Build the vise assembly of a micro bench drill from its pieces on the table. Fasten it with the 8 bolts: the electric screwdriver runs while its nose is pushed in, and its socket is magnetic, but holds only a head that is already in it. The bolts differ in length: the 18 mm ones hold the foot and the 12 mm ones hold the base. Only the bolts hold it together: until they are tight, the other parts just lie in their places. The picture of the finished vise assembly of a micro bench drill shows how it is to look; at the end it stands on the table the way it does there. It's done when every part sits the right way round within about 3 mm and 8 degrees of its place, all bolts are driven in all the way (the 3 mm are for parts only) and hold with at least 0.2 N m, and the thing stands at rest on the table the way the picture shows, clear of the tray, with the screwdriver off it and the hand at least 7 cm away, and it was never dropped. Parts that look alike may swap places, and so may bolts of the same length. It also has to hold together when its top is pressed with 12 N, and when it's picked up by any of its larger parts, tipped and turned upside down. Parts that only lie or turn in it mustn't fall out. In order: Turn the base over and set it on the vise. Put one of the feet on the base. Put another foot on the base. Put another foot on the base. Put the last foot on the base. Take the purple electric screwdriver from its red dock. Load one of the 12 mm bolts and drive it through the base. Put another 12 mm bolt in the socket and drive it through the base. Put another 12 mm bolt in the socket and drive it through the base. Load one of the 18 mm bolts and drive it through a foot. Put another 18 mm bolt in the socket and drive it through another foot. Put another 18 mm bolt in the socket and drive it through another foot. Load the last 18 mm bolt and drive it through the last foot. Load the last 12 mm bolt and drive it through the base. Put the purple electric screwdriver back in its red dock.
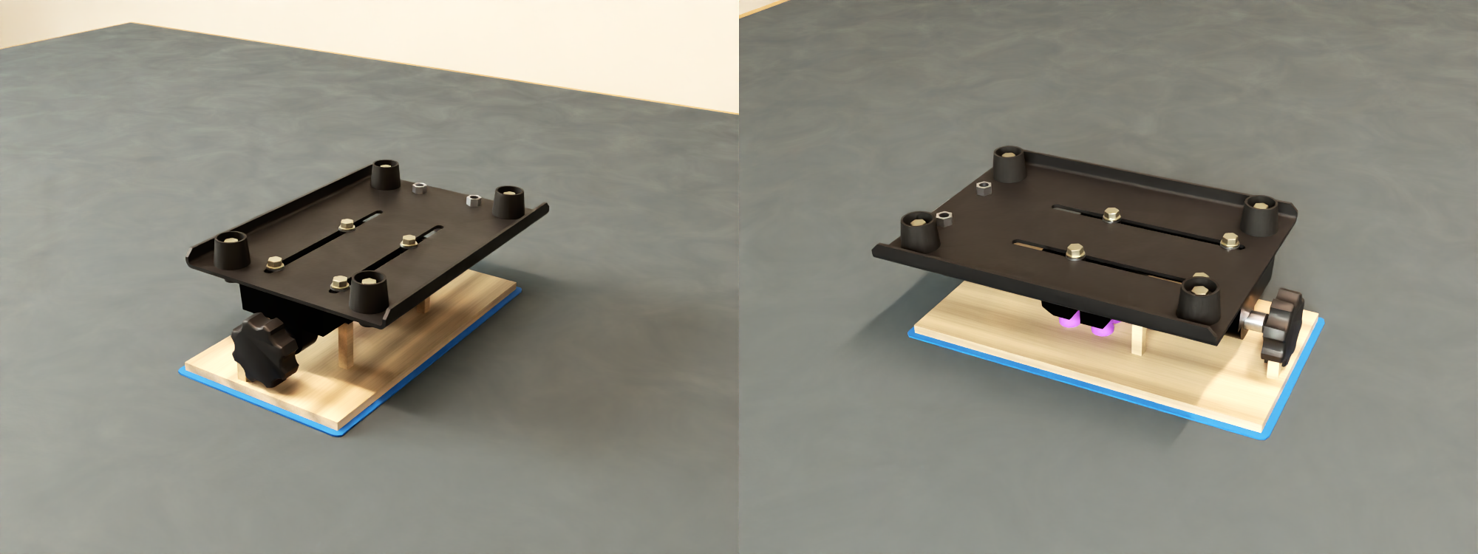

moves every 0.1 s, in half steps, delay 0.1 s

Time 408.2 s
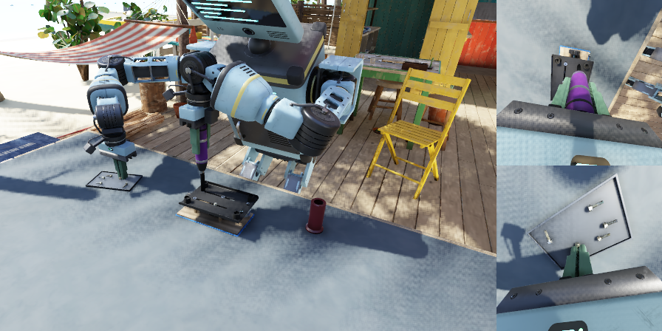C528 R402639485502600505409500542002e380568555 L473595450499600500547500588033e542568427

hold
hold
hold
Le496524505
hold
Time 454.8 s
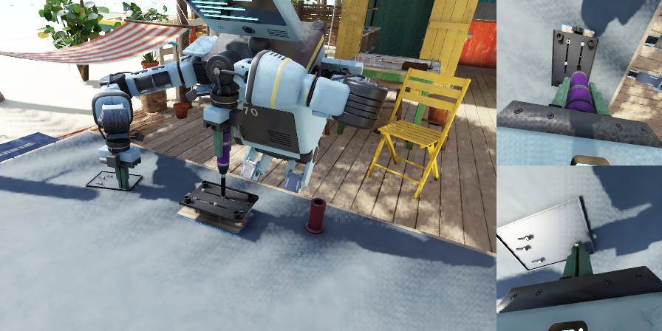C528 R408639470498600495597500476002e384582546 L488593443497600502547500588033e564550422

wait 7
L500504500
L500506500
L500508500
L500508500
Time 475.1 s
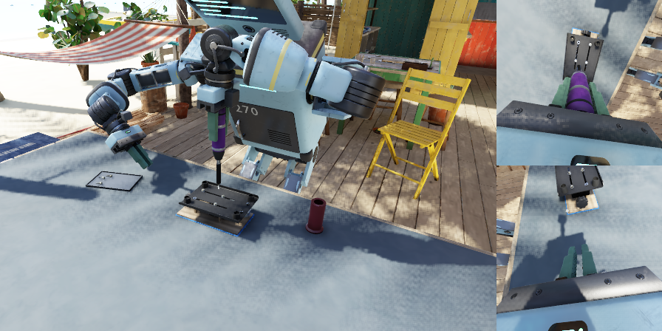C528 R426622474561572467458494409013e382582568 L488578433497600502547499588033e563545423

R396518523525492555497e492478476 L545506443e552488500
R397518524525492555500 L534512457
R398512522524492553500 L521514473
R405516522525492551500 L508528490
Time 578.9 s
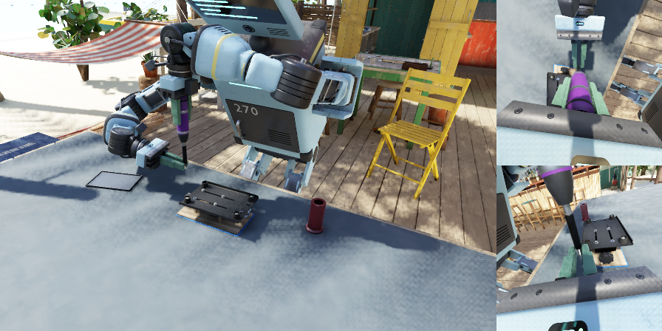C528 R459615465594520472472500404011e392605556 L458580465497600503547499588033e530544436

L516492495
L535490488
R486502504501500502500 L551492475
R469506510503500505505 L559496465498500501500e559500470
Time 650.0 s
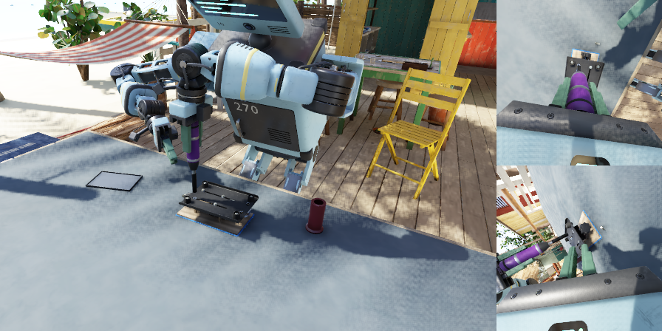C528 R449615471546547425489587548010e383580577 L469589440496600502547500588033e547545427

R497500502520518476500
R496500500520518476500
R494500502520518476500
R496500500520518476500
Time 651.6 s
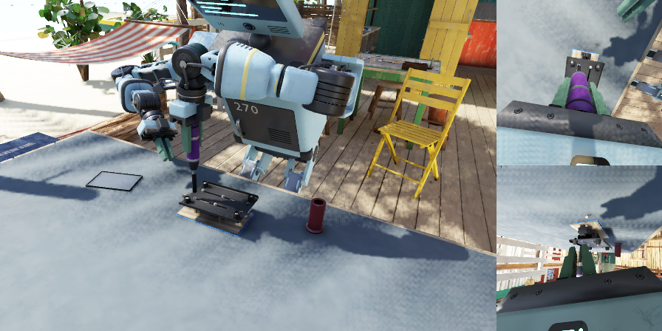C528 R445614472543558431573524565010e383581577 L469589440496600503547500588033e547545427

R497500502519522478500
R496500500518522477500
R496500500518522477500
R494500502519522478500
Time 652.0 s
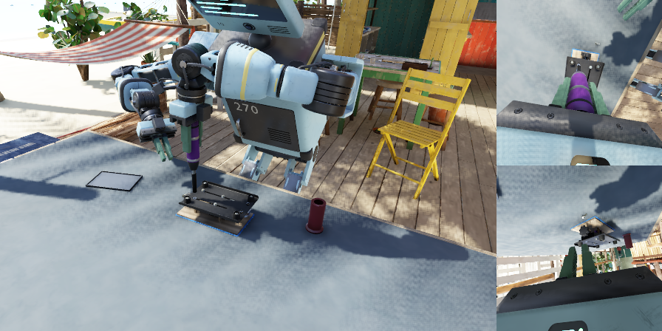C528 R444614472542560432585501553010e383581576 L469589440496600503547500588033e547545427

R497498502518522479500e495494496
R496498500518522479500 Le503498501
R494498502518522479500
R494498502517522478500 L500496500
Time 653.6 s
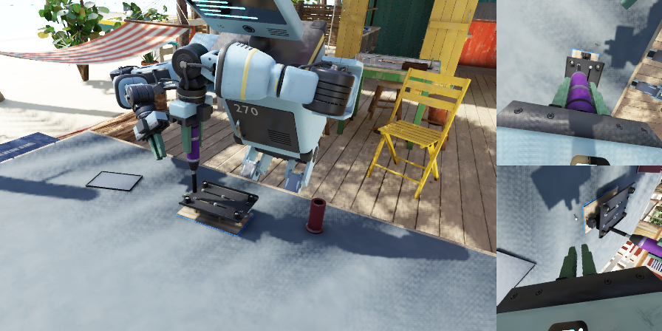C528 R439614473538569439571436472010e382581574 L469589440496600502547500588033e547545427

R496500500516524480500
R496500500517524482500
R496498500517526482500
R496498500516526480500e499492498
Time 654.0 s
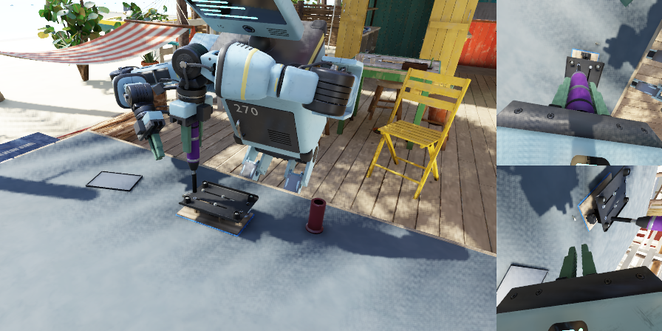C528 R438614473537572441553432450010e382582574 L469589440496600502547500588033e547545427

R495500503516526480500
R497500502511518488500
hold
hold
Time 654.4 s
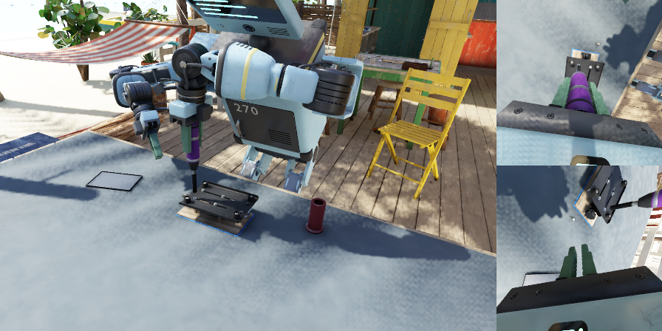C528 R437613473536573443534432435010e382581573 L469589440496600503547500588033e547545427

hold
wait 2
R498500501506510494500
R496500500512520485500
R494500502514526482500
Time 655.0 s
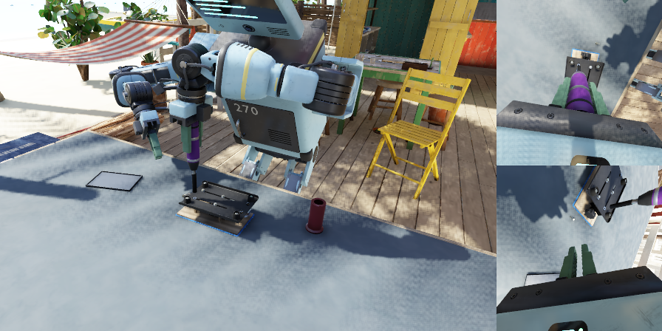C528 R437613473536574443531433433010e382581573 L469589440496600503547500588033e547545427

R494500502517528482500
R494498502517528482500
R496498500515528483500
R496500500515528483500
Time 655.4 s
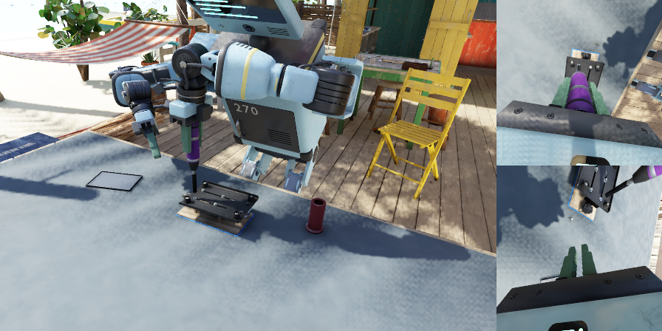C528 R436613474535576445507439421010e382581572 L469589440496600502547500588033e547545427

R497500502514526482500
R497500502515526483500
R494500502515528483500
R496498500515530483500
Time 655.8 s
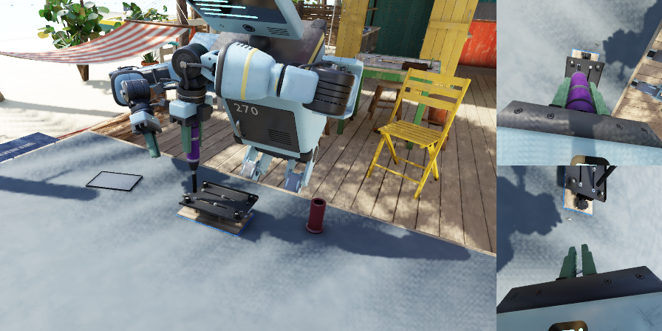C528 R435613474534578447482450415010e382581571 L469589440496600502547500588033e547545427

R495498503515528483500
R496498500515528483500
R494500502515530483500
R496500500514528484500
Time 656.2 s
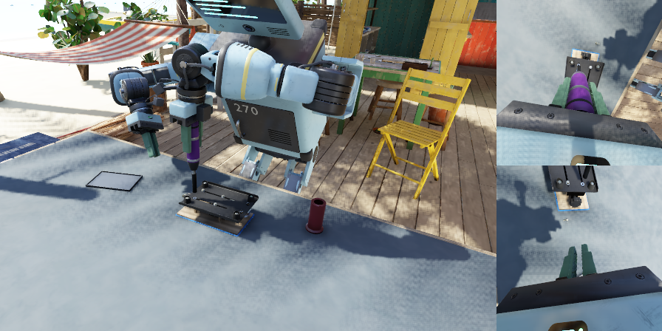C528 R434613474532579449457464417010e382582570 L469589440496600502547500588033e547545427

R494500502514528484500
R494498502514530484500
R495498503515530486500e497494495
R497500502515528486500
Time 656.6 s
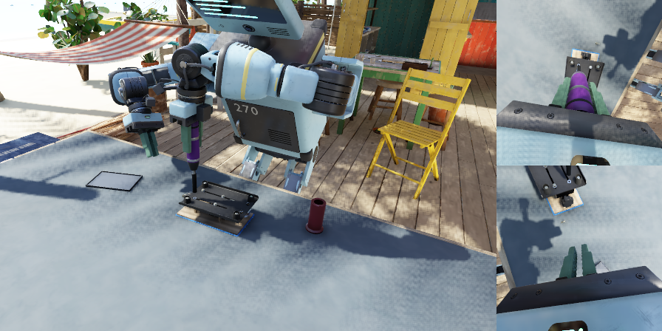C528 R433613474531581450436479426010e382582570 L469589440496600502547500588033e547545427

R496500500513526487500
R504496495509516492500e510536482
R510496494505506497500e524584471
R500502500502508496500e540614477
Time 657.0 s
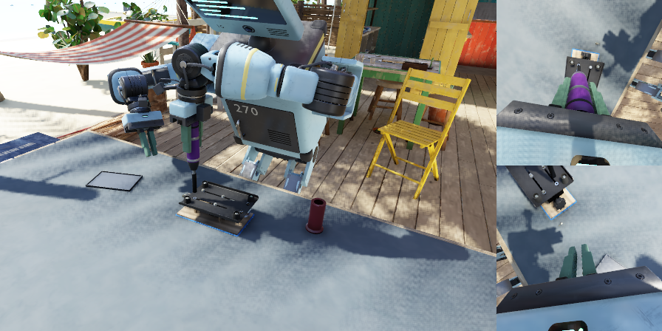C528 R432612474530583452422492437010e383584567 L469589440496600502547500588033e547545427

R490504506504510495500e544604484
R492502505502508496500e539574483
R496500500503508498500e534556479
R499500498503508498500e538558471
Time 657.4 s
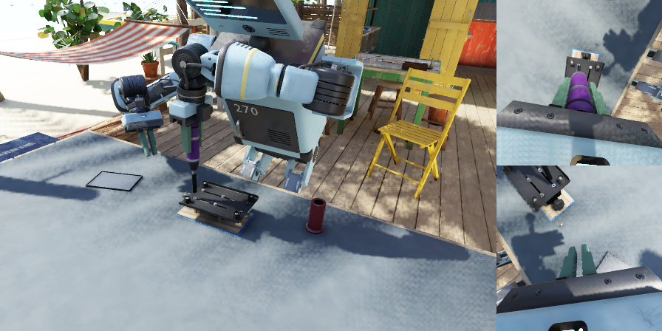C528 R432612475530583452418496442010e391605563 L469589440496600502547500588033e547545427

R500500500503508498500e550564464
R499502503505508497500e544554468
hold
hold
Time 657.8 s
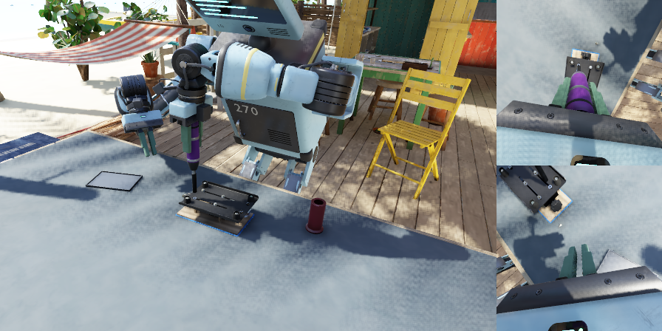C528 R431612475529583453415500447010e400617557 L469589440496600502547500588033e547545427

hold
hold
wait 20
L498500501
L498504501
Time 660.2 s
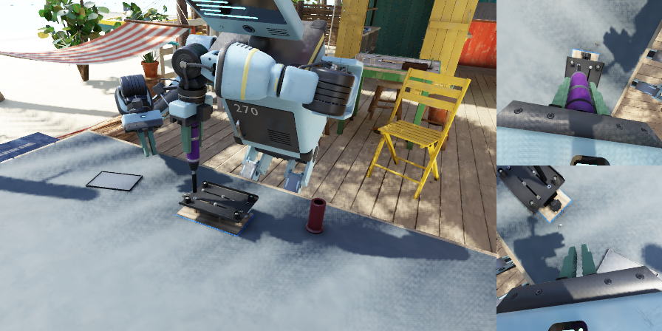C528 R431613475529584453415500448010e401618556 L469589440496600502547500588033e547545427

L498506501
L500504500
L500504500
L500504500
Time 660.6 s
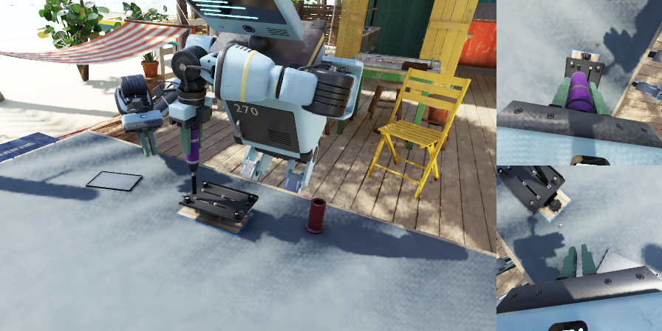C528 R431613475529584453415500448010e401618556 L469591440496600503547500588033e546546427

L500504500
L500504500
L500504500
L500504500
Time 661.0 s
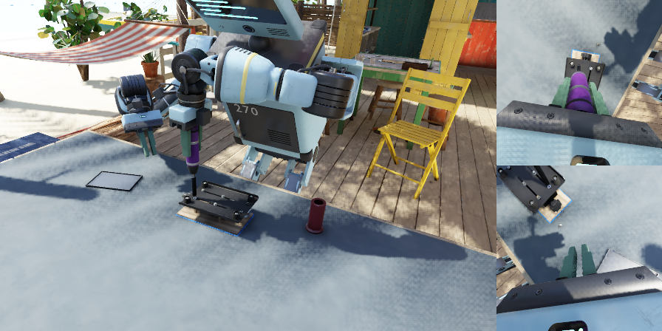C528 R431613475529584453415500448010e401618556 L469592440496600502547500588033e546547427

L500504500
L500504500
hold
hold
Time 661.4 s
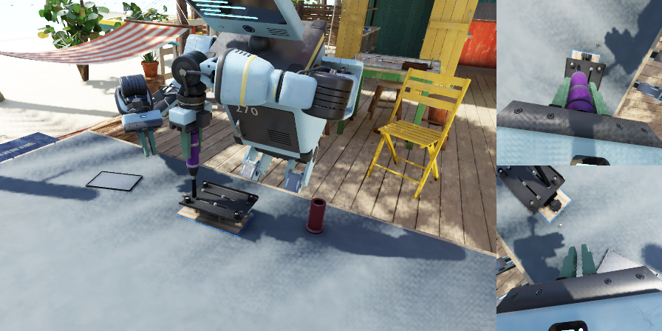C528 R431613475529584453415500448010e401618556 L469593440496600502547500588033e546548427

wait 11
L501502502
L501508502
L500512500
L498512501
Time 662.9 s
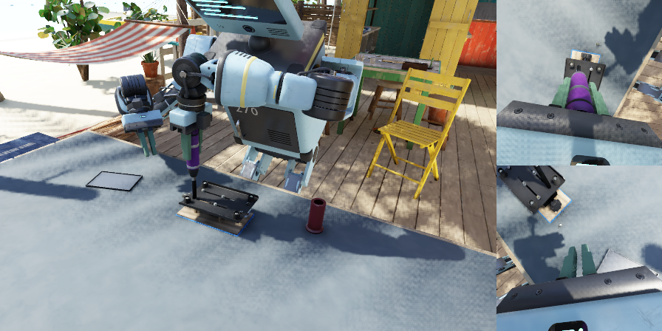C528 R431613475529584453415500448010e401618556 L469594440496600502547500588033e547548427

L498514501
L499510498
hold
L499510498
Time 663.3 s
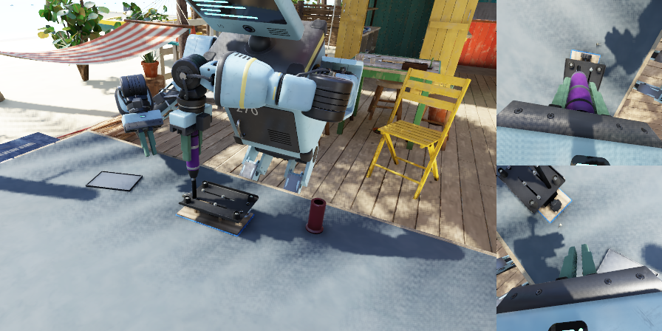C528 R431612475529584453415500448010e401618556 L469595440496600503547500588033e546549427

hold
L500510500
hold
hold
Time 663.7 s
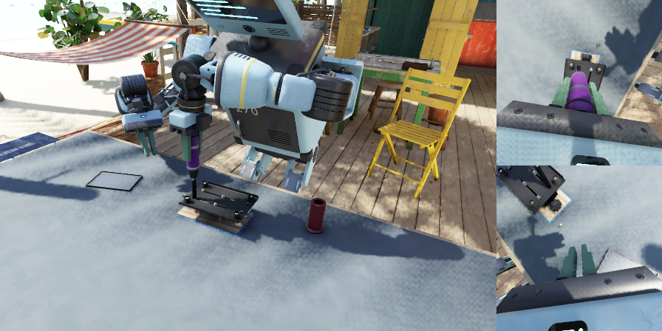C528 R431612475529584453415500448010e401618556 L469595440496600502547500588033e546549427

L499512498
hold
hold
hold
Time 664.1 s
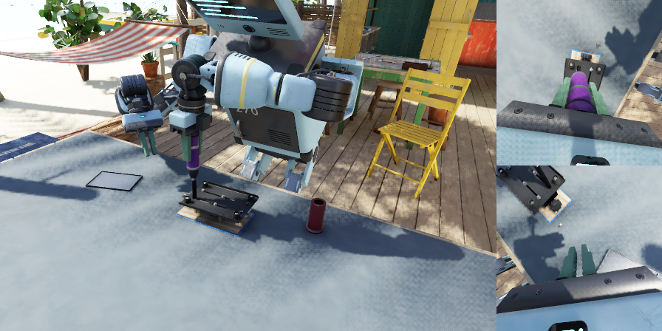C528 R431612475529584453415500448010e401618556 L469595440496600502547500588033e546549427

L499510498
hold
hold
L500512500
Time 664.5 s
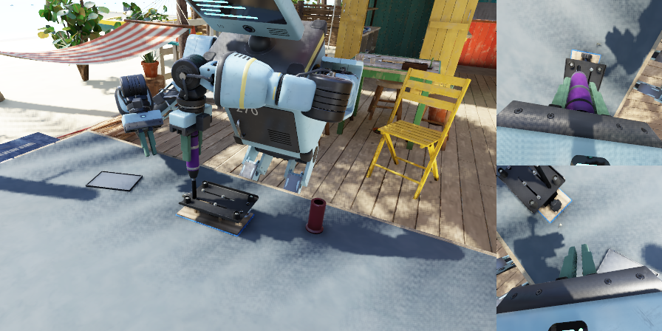C528 R431612475529584453415500448010e401618556 L468595440496600502547500588033e546549427

hold
hold
L499510498
hold
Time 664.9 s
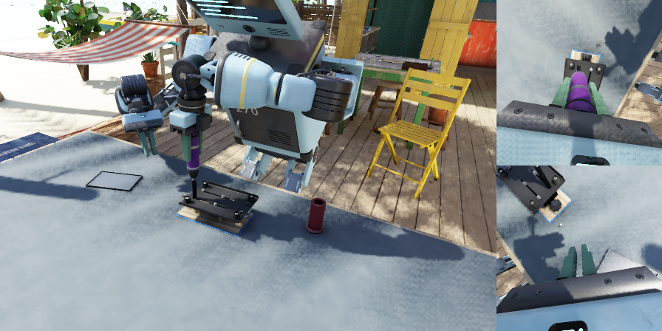C528 R431612475529584453415500448010e401618556 L469595440496600502547500588033e546549427

L499512498
hold
hold
hold
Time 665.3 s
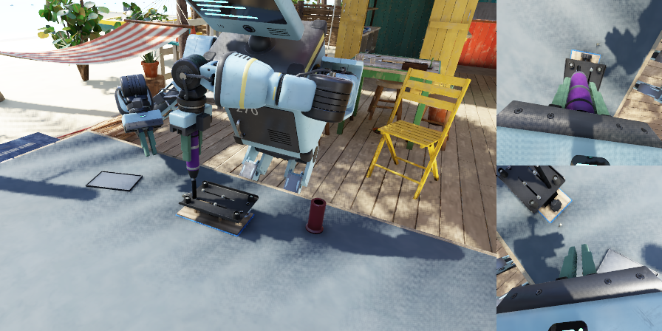C528 R431612475529584453415500448010e401618556 L469595440496600502547500588033e546549427

hold
hold
L498510501
hold
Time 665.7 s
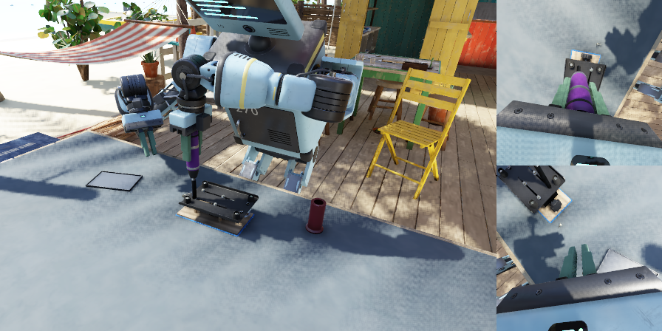C528 R431612475529584453415500448010e401618556 L468595440496600502547500588033e546549427

Le471650502
hold
hold
L503512493
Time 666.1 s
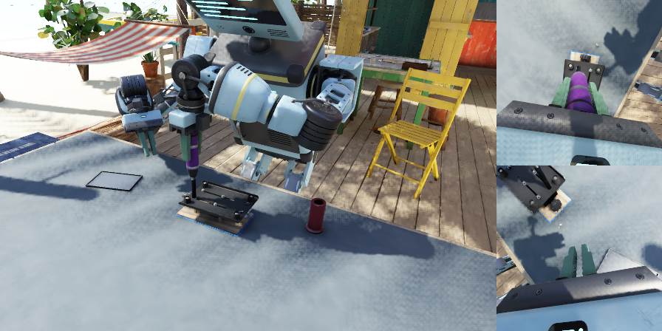C528 R431613475529584453415500448010e402619555 L468595440496600503548499588033e543565427

hold
hold
hold
hold
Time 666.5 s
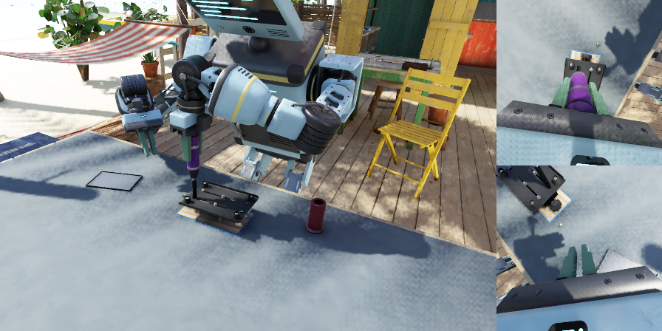C528 R431612475529584453415500448010e402619555 L469595440496600502547500588033e542567427

hold
hold
hold
hold
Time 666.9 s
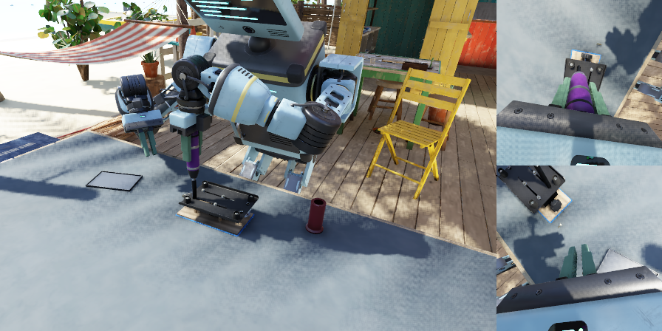C528 R431612475529584453415500448010e402619555 L468595440496600502547500588033e542567427

Re496492509 L499512498e496528505
hold
hold
L500510500
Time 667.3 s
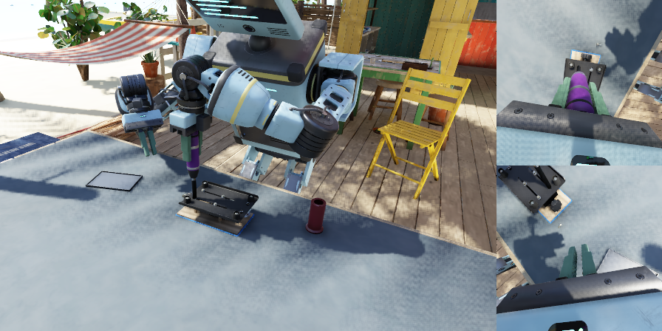C528 R431612475529584453415500448010e401618556 L469595440496600502547500588033e541570428

hold
hold
L499510498
hold
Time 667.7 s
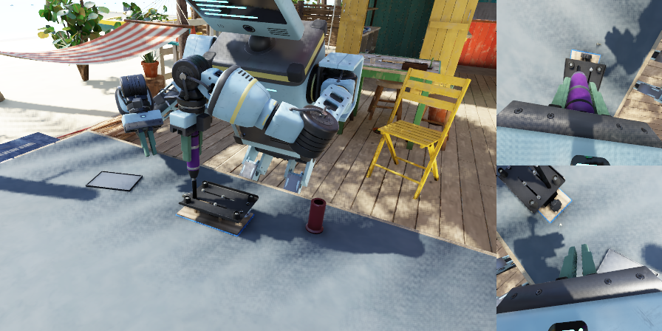C528 R431612475529584453415500448010e401618556 L469595440496600502547500588033e541570428

hold
L498512501
hold
hold
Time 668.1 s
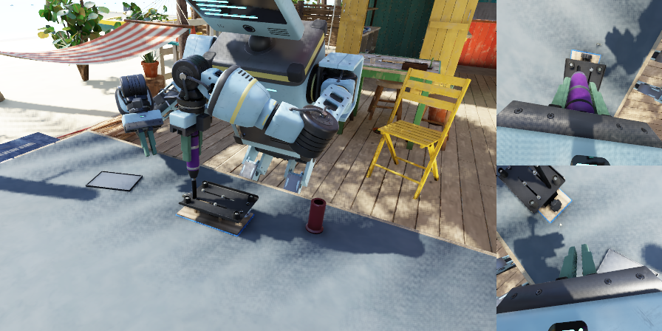C528 R431612475529584453415500448010e401618556 L469595440496600502547500588033e541570428

L499512498
Le498524504
hold
hold
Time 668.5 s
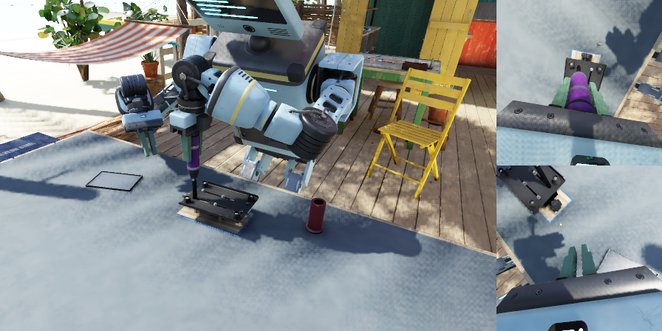C528 R431612475529584453415500448010e401618556 L468595440496600502547500588033e541571428

hold
hold
L499510498500500500500
hold
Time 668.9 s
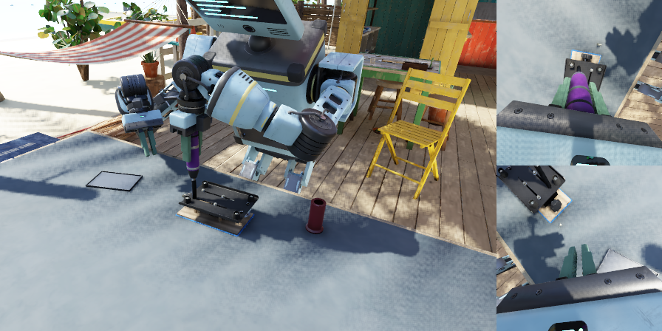C528 R431612475529584453415500448010e401618556 L468596440496600502547500588033e540572428

hold
hold
hold
hold
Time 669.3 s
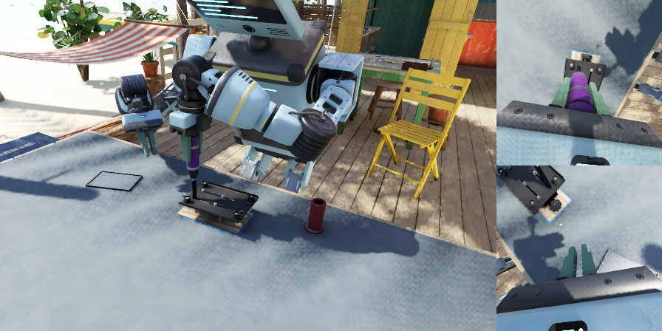C528 R431612475529584453415500448010e401618556 L469596440496600503547500588033e541572428

hold
Le498522504
hold
L498512501
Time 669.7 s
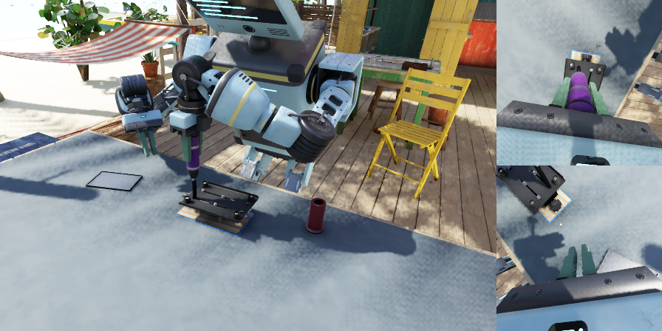C528 R431613475529584453415500448010e401618556 L469596440496600503547500588033e540573429

hold
L500512500
hold
hold
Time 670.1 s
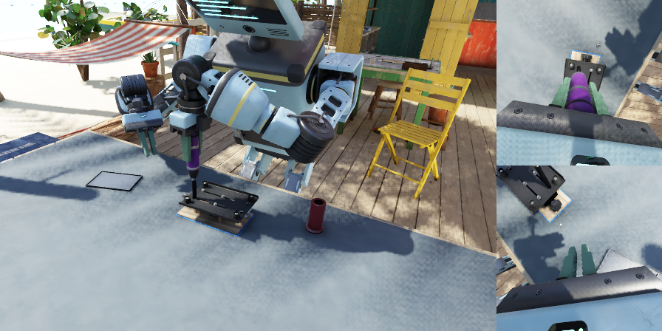C528 R431612475529584453415500448010e401618556 L468596440496600503547500588033e540574429

hold
hold
hold
hold
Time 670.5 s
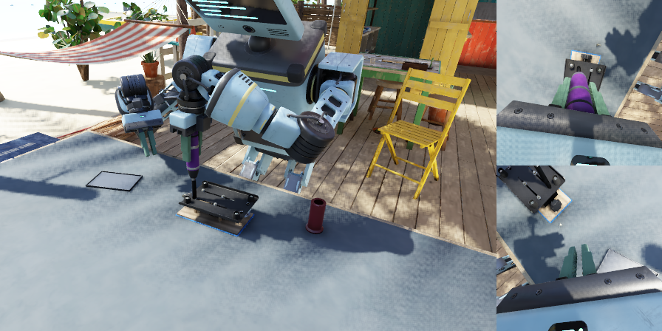C528 R431612475529584453415500448010e401618556 L468596440495600503547500588033e540574429

hold
Le498518504
hold
hold
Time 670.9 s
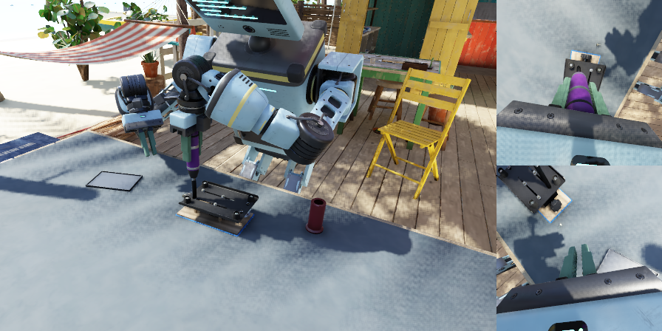C528 R431612475529584453415500448010e401618556 L469596440496600503547500588033e539575429

hold
L499510498
hold
hold
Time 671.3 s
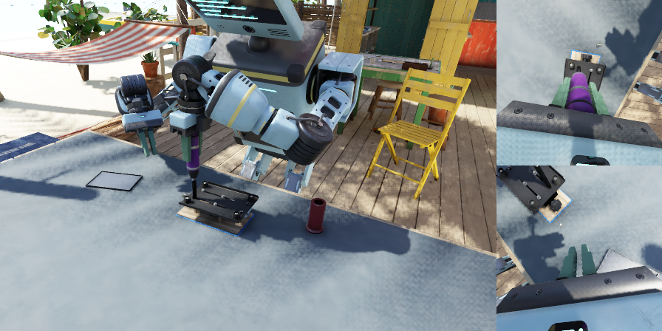C528 R431612475529584453415500448010e401618556 L468596440496600503547500588033e539575429

hold
L500512500
hold
hold
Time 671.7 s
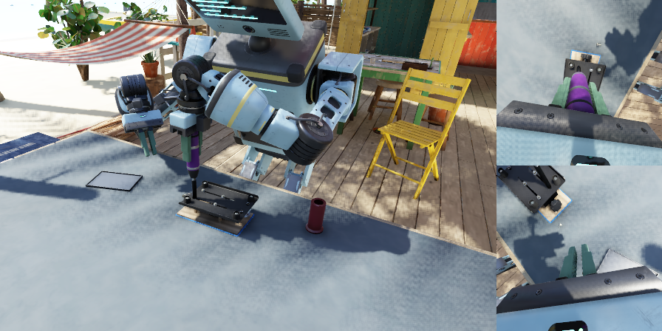C528 R431612475529584453415500448010e401618556 L469596440496600503547500588033e539575429

hold
hold
hold
hold
